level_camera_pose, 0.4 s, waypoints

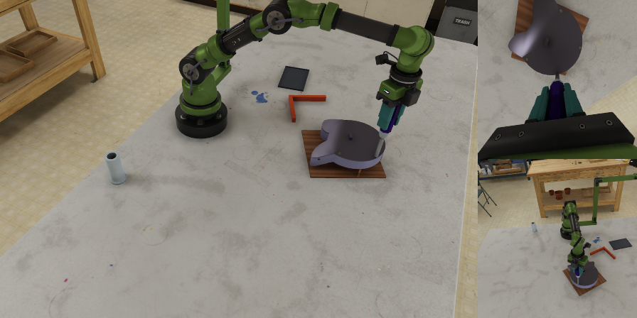R 393 617 768, 1 100 -1, 86 0 51, 28. Camera 811, 1 70 71, 100 -1 0
R598654442501600499586500551028

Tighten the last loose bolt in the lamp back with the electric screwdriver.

R598655442501600499586500551000
